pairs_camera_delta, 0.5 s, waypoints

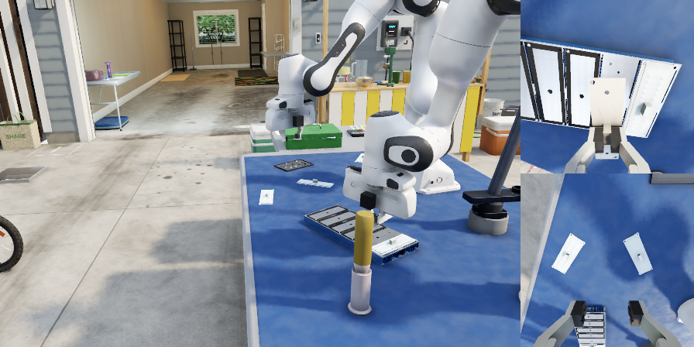R 113 -134 1493, 3 95 32, 83 -20 51, 47. L 307 116 1100, 3 92 38, 66 27 -70, 7. Camera 1322, -3 -95 -33

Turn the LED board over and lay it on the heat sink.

R: position x=+0 y=+0 z=+0 rotation rx=+0.0 ry=+0.0 rz=+0.1 | L: position x=+12 y=+32 z=+13 rotation rx=-3.5 ry=+8.0 rz=+2.8 grip=-2
